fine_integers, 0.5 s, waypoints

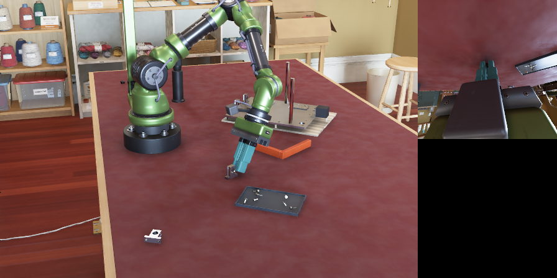R 192 -270 21, -42 -24 -88, 51 -86 0, 6. Camera -162 -1522 617, 20 91 -37, 98 -22 -1
19154,-26989,2112,28232,7664,-7233,603

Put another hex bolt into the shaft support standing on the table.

19197,-26794,2112,28304,7507,-7210,383
